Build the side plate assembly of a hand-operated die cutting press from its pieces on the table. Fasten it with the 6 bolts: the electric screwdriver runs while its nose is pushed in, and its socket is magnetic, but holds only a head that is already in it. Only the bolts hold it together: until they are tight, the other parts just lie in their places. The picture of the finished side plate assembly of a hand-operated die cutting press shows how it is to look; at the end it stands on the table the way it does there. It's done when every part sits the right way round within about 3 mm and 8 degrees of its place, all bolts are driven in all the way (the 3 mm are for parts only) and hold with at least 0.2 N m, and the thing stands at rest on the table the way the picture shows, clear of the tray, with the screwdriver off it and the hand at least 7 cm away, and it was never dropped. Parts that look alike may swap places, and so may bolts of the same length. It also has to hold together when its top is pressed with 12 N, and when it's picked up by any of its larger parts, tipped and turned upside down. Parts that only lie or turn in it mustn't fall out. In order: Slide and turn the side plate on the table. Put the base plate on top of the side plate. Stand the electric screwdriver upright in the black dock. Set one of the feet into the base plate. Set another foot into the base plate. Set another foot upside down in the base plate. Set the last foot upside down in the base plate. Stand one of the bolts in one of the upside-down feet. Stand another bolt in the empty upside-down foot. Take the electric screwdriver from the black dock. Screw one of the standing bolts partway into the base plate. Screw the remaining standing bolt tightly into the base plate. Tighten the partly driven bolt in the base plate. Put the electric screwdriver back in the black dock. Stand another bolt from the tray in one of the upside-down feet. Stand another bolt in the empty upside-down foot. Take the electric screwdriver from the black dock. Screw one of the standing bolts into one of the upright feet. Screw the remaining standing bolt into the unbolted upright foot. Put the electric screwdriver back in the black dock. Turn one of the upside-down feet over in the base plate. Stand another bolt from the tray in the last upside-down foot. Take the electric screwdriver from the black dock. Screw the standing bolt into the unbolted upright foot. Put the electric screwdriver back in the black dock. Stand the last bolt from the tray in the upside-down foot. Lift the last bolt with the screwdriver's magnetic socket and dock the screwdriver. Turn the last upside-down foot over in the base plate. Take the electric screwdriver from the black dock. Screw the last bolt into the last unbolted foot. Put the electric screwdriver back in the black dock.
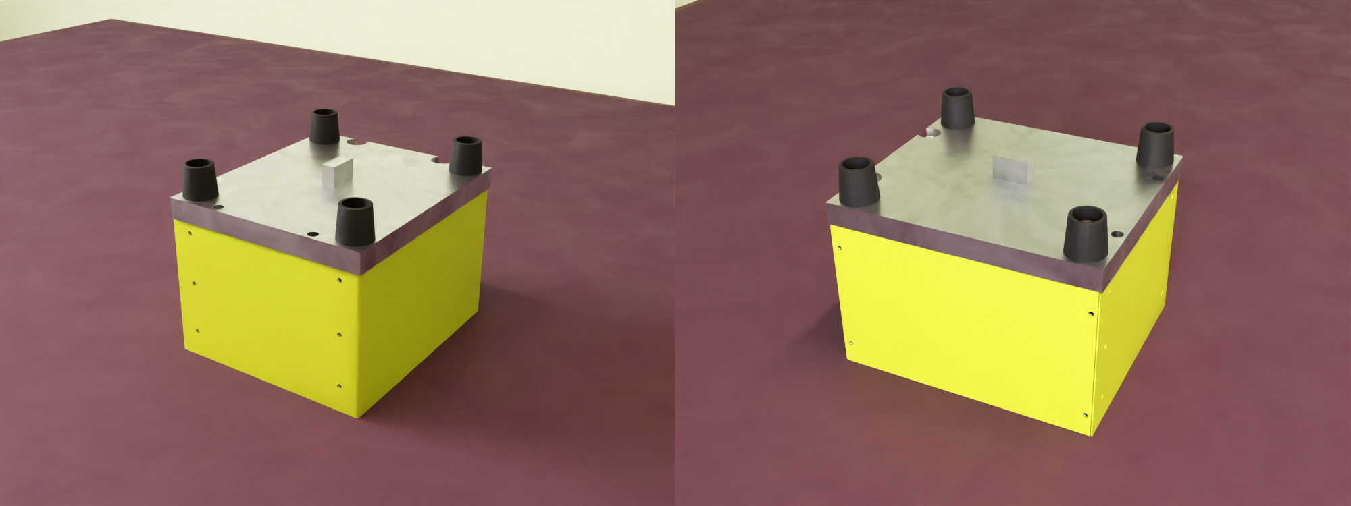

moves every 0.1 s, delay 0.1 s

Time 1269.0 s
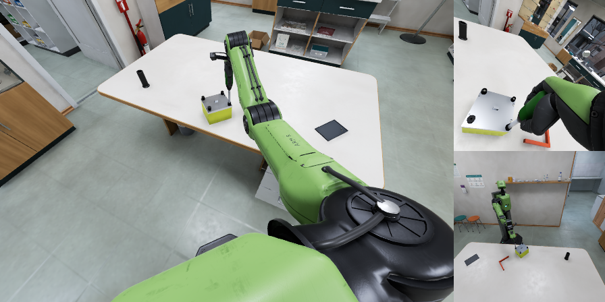C556 R503614423500600500493500600028t516523624i524566625m506566625r490543555e525585331 E478556

Rt505534488
R500507499t504534488m500487495
hold
Rt503534488
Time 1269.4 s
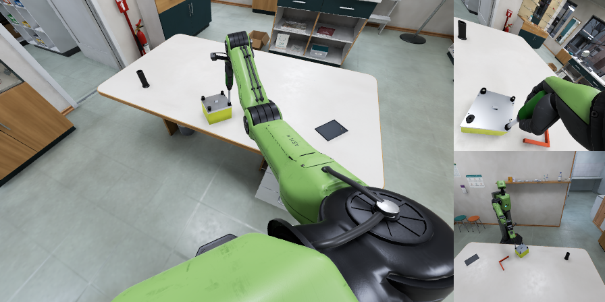C556 R504614423500600500493500600028t517523624i523566625m507566625r490543555e525586331 E478556

R500506500
hold
hold
hold
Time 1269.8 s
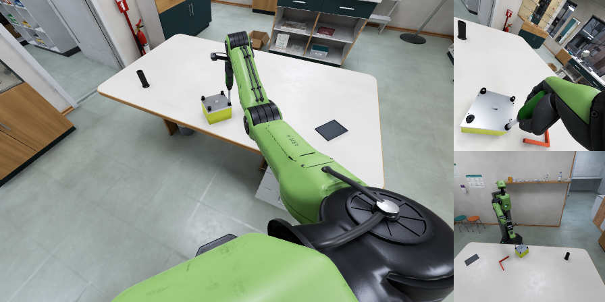C556 R504614423500600500493500600028t517523624i523566625m507566625r490543555e525586331 E478556

hold
hold
Rt503534488
R500505500
